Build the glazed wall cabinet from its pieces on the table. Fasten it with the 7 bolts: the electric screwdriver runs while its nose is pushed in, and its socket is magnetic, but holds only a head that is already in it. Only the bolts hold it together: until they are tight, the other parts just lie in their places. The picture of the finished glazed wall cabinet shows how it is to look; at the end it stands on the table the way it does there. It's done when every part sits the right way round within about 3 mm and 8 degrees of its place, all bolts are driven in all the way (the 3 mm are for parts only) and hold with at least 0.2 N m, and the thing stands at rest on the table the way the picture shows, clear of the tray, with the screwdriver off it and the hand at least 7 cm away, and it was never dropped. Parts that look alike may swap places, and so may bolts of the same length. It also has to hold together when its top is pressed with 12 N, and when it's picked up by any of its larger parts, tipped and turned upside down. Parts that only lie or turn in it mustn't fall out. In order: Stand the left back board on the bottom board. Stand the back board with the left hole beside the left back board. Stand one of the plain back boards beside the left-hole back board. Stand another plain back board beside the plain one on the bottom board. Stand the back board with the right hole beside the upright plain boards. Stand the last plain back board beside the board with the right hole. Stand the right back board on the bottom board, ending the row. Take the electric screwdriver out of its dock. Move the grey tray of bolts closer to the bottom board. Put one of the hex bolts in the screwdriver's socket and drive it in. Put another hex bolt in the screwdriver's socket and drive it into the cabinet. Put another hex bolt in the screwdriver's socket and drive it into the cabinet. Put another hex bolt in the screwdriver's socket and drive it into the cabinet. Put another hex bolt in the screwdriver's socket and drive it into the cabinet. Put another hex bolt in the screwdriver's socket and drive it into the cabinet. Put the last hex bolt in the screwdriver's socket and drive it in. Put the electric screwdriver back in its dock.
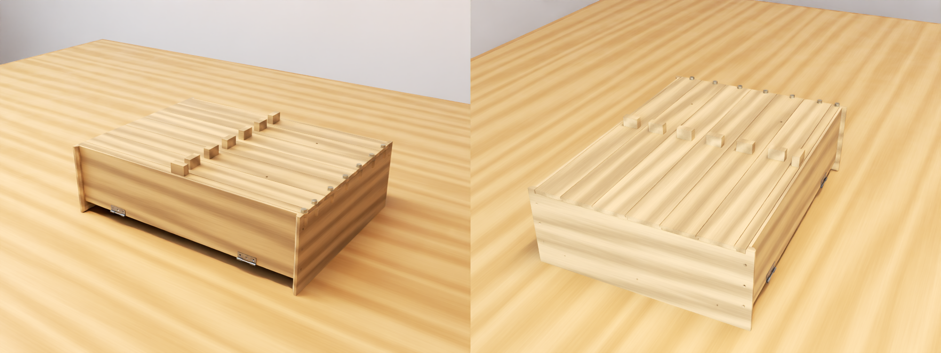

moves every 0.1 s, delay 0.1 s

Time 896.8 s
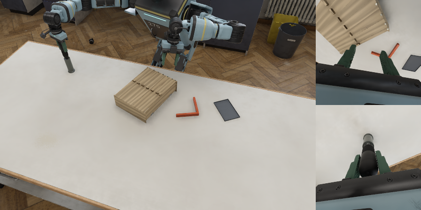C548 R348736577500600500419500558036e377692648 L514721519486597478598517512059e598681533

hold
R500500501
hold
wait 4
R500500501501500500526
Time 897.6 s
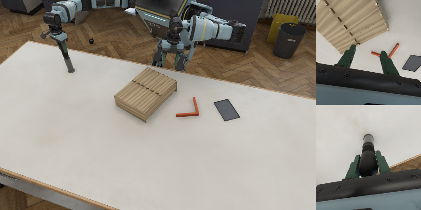C548 R348737577500600500419500558036e377692648 L514721519486597478598517512059e598681533

hold
hold
hold
R500499499
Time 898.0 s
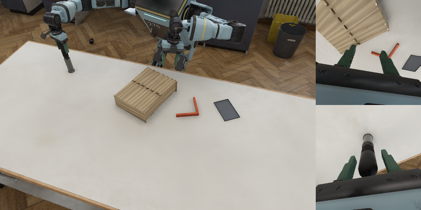C548 R348737578500600500419500558062e377692648 L514721519486597478598517512059e598681533

R500492499
R501482499
R501471500e504484496
R500463499 Le500498500
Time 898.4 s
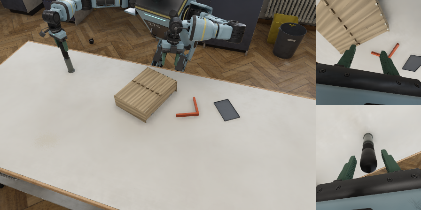C548 R348732577500600500419500558062e378691647 L514721519486597478598517512059e598681533

R500459500
R501459500
R501469501
R500473500
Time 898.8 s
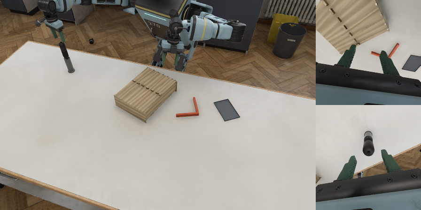C548 R348715578500600500419500558062e381681644 L514722519486597478598517512059e598680533

R500482500
R499489500
R500494500
R500498500
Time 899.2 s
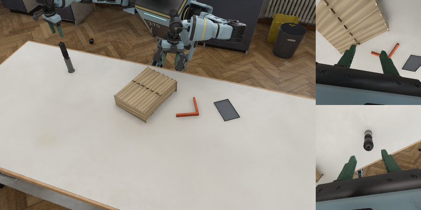C548 R348708577500600500419500558062e383677641 L514721519486597478598517512059e598680533

hold
hold
hold
hold
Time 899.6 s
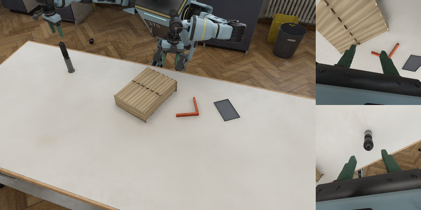C548 R348707577500600500419500558062e383677641 L514721519486597478598517512059e598680533

hold
hold
hold
hold
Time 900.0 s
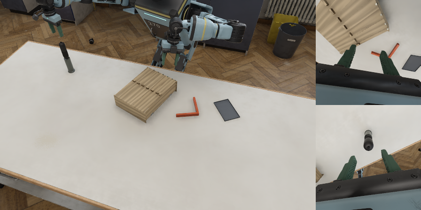C548 R348707577500600500419500558062e383677641 L514721519486597478598517512059e598680533

done
